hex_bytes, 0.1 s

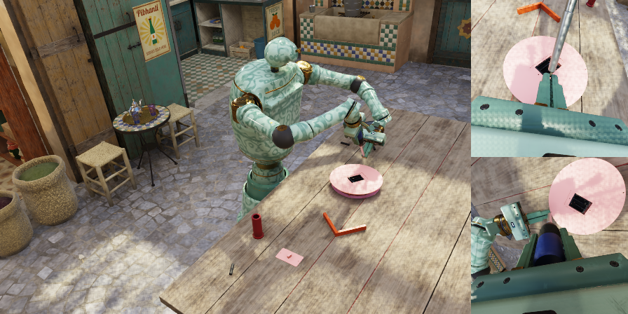R 436 920 1502, 30 88 36, -56 48 -68, 37. L 489 1057 1567, -52 58 -63, -77 0 63, 2. Base. Camera 1173, -6 54 84, 99 11 0

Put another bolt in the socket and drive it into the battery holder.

8038077FE800800800D09800800800800800800FFF800800800
